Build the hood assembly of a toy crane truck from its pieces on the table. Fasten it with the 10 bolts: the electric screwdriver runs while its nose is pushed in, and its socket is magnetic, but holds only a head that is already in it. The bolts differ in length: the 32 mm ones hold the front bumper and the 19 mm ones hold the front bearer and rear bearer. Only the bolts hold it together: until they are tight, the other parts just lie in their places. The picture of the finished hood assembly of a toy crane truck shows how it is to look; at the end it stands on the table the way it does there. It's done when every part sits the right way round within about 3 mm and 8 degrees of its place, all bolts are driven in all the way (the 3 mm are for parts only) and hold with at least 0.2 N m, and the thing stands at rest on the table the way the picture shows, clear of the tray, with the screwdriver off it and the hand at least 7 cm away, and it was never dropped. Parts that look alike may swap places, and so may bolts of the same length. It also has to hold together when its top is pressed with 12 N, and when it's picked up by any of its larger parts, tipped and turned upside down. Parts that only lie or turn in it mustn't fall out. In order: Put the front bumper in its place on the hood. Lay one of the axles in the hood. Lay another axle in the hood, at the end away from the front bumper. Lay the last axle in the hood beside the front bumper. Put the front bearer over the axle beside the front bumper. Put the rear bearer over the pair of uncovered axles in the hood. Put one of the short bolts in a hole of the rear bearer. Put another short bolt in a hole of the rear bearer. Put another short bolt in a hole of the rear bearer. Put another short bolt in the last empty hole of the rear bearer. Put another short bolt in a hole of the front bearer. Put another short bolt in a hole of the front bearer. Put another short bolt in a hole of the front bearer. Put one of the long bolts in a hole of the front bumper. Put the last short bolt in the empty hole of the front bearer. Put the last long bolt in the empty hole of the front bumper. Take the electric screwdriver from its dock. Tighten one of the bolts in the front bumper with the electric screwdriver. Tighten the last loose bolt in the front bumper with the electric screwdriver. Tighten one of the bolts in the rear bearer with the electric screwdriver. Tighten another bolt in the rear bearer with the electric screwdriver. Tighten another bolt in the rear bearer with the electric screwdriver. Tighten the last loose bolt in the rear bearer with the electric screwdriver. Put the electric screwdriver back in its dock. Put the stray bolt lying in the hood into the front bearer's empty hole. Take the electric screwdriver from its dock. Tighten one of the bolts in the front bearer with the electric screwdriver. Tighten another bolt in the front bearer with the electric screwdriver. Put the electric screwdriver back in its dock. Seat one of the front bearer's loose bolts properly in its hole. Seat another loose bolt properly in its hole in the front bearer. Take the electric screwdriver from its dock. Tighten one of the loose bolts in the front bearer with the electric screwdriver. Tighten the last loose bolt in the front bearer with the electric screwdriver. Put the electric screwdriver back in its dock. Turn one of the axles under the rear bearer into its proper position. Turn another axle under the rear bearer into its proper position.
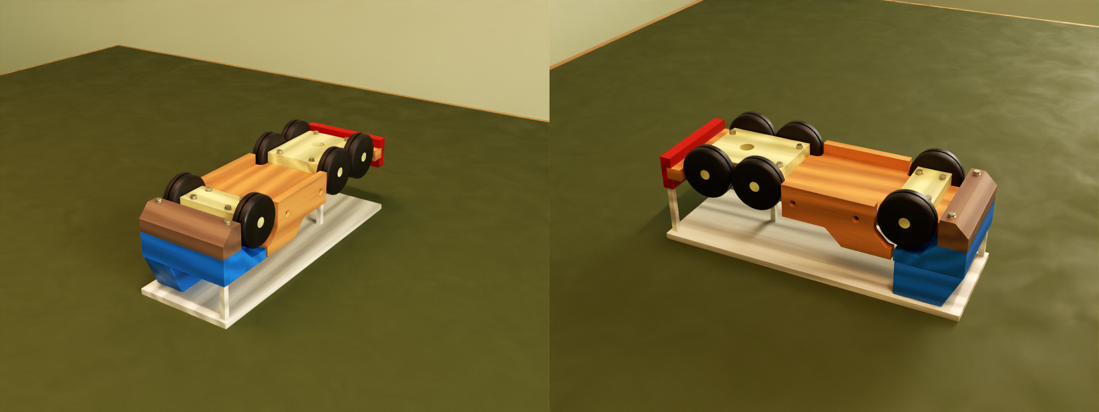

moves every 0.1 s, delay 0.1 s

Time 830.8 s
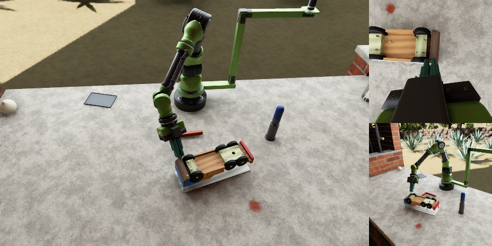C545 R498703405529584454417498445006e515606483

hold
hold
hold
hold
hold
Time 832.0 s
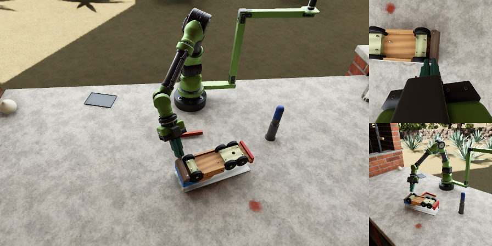C545 R498703405529584454417498445006e515606483

hold
hold
hold
hold
hold
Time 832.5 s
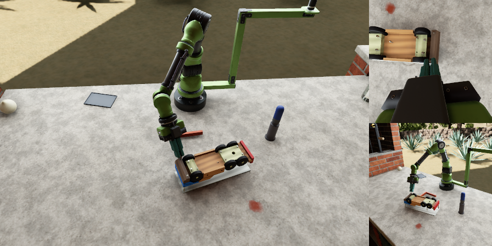C545 R498703405529584454417498445006e515606483

hold
hold
hold
hold
hold
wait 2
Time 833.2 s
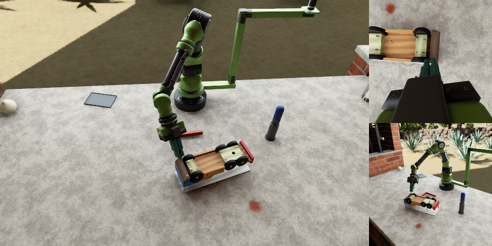C545 R498703405529584454417498445006e515606483

hold
hold
hold
hold
hold
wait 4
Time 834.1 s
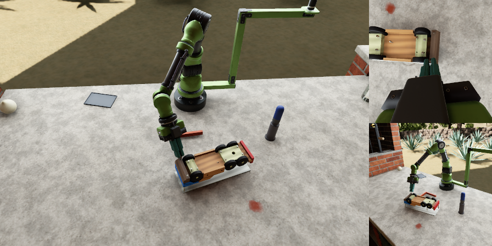C545 R498703405529584454417498445006e515606483

hold
hold
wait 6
R500500500500500499500
R500500500500500498500
R500500500501500497500
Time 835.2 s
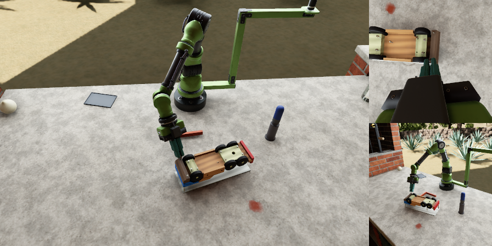C545 R498703405529584454417498445006e514606483

R500500500501500497500
R500500500501500497500
R499501500501500497500
R499501500501499497500
R500500499501500498500
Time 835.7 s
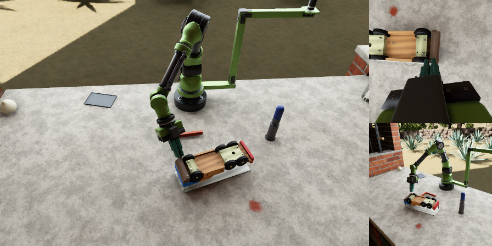C545 R498703405534583455417504445006e513607480

R500500499501500498500
hold
R500500500
hold
hold
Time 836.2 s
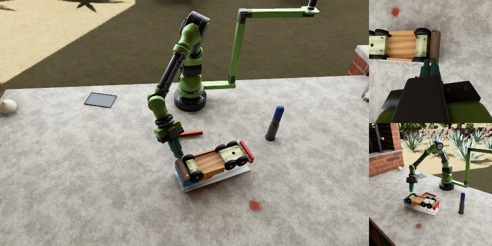C545 R498703405536582456417507444006e513607480

hold
hold
hold
hold
hold
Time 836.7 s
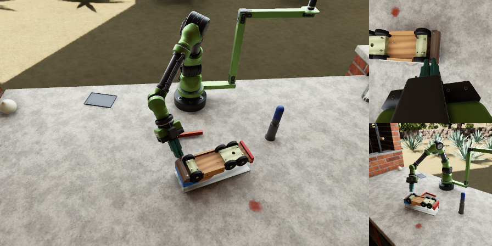C545 R498703405536582456417507444006e513607480

hold
hold
hold
hold
hold
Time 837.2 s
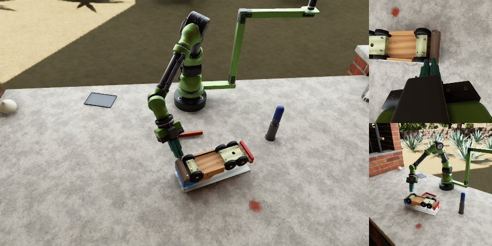C545 R498703405536582456417507444006e513607480

hold
hold
hold
hold
hold
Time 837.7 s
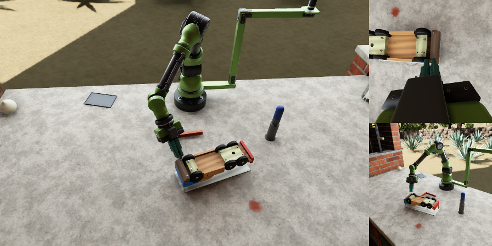C545 R498703405536582456417507444006e513607480

hold
hold
hold
hold
hold
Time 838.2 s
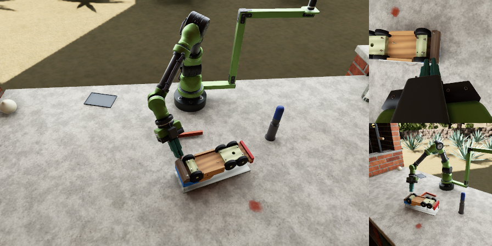C545 R498703405536582456417507444006e513607480

hold
hold
hold
hold
hold
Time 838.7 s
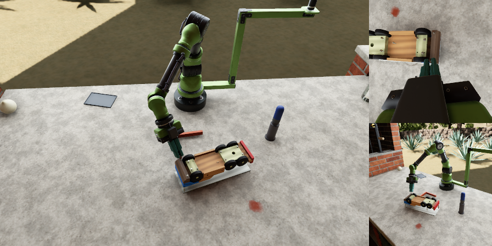C545 R498703405536582456417507444006e513607480

hold
hold
hold
hold
hold
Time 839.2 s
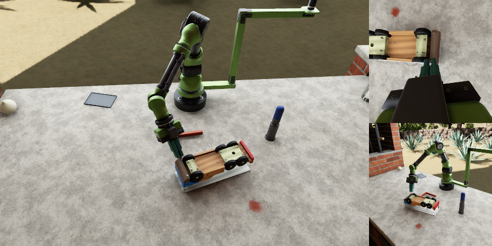C545 R498703405536582456417507444006e513607480

hold
hold
hold
hold
hold
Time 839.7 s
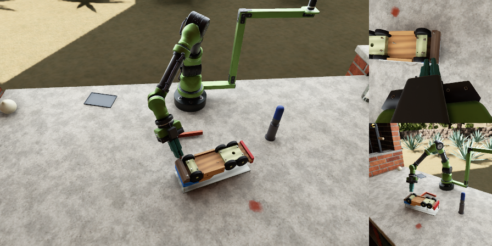C545 R498703405536582456417507444006e513607480

hold
hold
hold
hold
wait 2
R500500500501500498500
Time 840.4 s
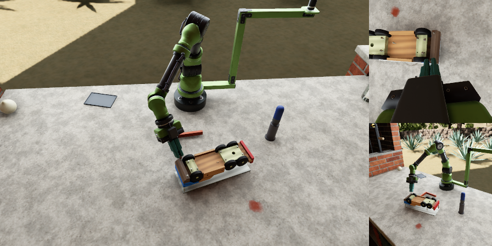C545 R498703405536582456417507444006e513607480

R500500500501500497500
R499500500501500497500
R499500500501500497500
R499500500501500497500
hold
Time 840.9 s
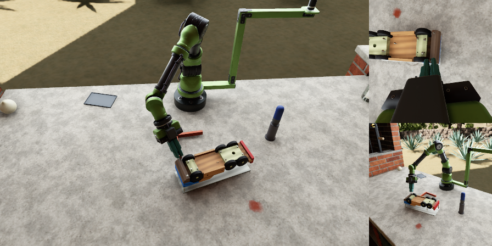C545 R497703405540581457418511444006e512608478

hold
hold
hold
hold
hold
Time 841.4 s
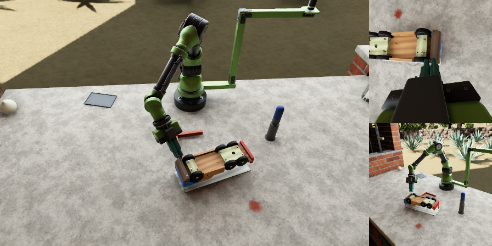C545 R497703405541581458418513445006e512609478

hold
hold
hold
hold
hold
hold
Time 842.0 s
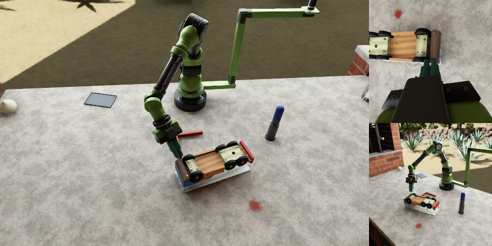C545 R497703405541581458418513445006e512608478

hold
hold
hold
hold
hold
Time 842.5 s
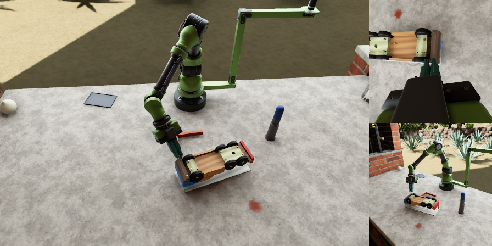C545 R497703405541581458418513445006e512608478

hold
hold
hold
hold
hold
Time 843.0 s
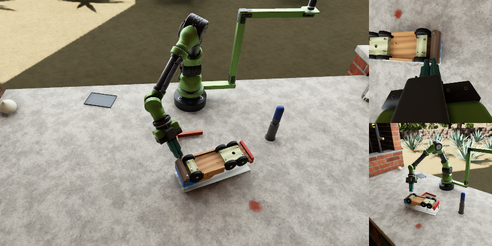C545 R497703405541581458418513445006e512608478

hold
hold
hold
hold
hold
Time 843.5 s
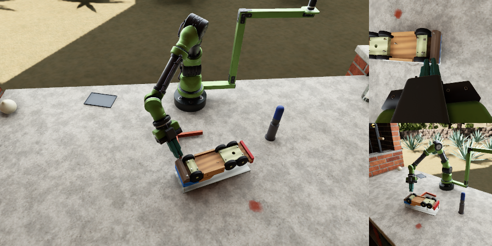C545 R497703405541581458418513445006e512608478

hold
hold
hold
hold
hold
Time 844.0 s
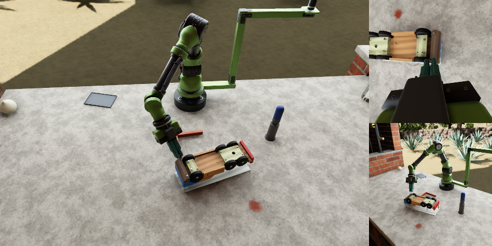C545 R497703405541581458418513445006e512608478

hold
hold
hold
hold
hold
hold
